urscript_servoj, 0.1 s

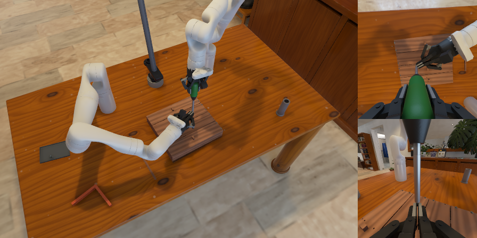R joints -22 83 -62 93 -11 50 115, 401 25 885, -48 84 -25, 87 50 0, 2. L joints 4 26 -56 86 22 79 -58, 385 45 1064, 1 -2 -100, -6 -100 2, 37. Camera 1078 -391 1966, -51 27 -82, 45 89 1
servoj([-0.3828, 1.4457, -1.0846, 1.6197, -0.1970, 0.8802, 2.0061]) # right
rq_move(250) # right
servoj([0.0683, 0.4569, -0.9852, 1.4973, 0.3811, 1.3739, -1.0129]) # left
rq_move(144) # left

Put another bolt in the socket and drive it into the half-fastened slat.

servoj([-0.3854, 1.4486, -1.0855, 1.6214, -0.1981, 0.8786, 2.0085]) # right
rq_move(255) # right
servoj([-0.0030, 0.5386, -1.1614, 1.4841, 0.4852, 1.4305, -0.8630]) # left
rq_move(255) # left
